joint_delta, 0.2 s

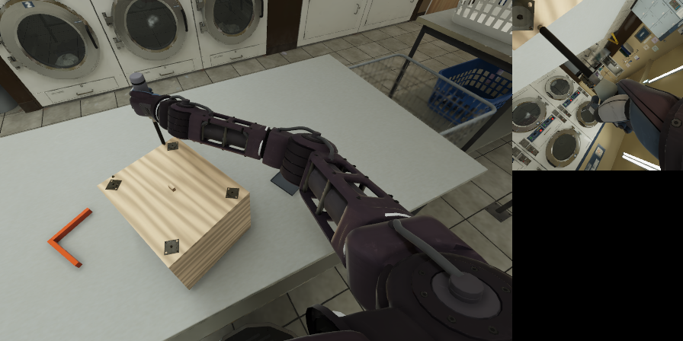R joints 62 20 -66 75 -3 -29 -29, 731 -27 330, 96 -27 -7, 26 96 -13, 0, tips 30 53 86, 17 30 60, 5 28 60, -7 25 56, -18 24 55. Torso joints 741. Base. Head -26 51. Camera 123 -34 696, 56 -27 -78, -44 -90 0

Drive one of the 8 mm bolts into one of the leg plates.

R511508493520519483495500t499503499i501509484m500508487r498511491l500509484 B500500500 E501500
